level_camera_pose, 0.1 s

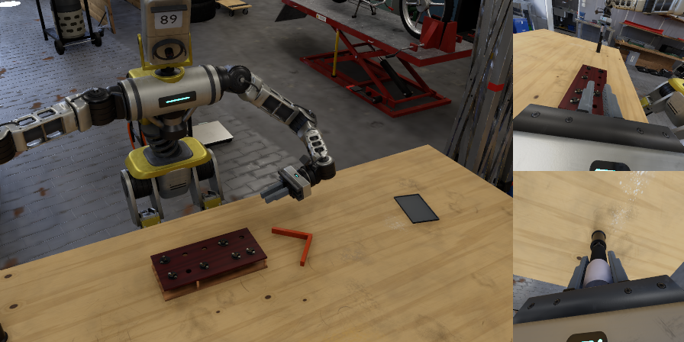R -651 872 793, 2 100 -1, -53 0 -85, 34. L 34 850 1159, -87 19 -46, -47 -1 88, 17. Base. Camera 1794, 0 55 84, 100 0 0
R337718448502600499447500415034 L508713540413519454453499588017 B500500500

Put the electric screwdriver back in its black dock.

R337720448502600499447500415025 L508712540414519454453499588017
